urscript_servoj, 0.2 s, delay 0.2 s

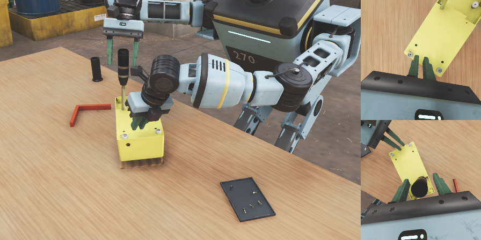R joints 126 36 -69 94 -94 94 -167, 588 -155 276, 31 20 -93, 69 -72 8, 60. L joints 115 11 -72 58 -86 77 -61, 654 -10 149, 5 -50 -86, -96 21 -18, 12. Torso joints 340. Base. Camera 1160 668 656, -61 -61 -51, -71 70 0
servoj([2.1998, 0.6324, -1.1978, 1.6490, -1.6345, 1.6392, -2.9144]) # right
rq_move(115) # right
servoj([2.0004, 0.1915, -1.2497, 1.0136, -1.4956, 1.3401, -1.0709]) # left
rq_move(227) # left
set_torso([0.340])
set_base([0.000, 0.000, 0.0000])

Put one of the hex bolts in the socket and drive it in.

servoj([2.0586, 0.1609, -1.3136, 1.0419, -1.6077, 1.3299, -1.4854]) # left
rq_move(197) # left
